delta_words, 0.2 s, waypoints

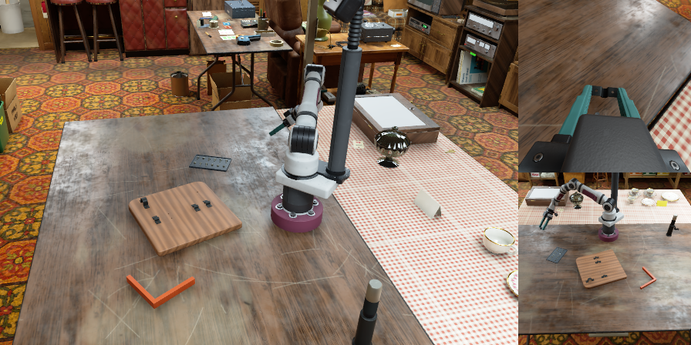R 97 903 1815, -59 71 39, 55 0 84, 40. Camera 932, 2 52 85, 100 -3 0

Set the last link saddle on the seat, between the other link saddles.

R up 8 near 1 close 8
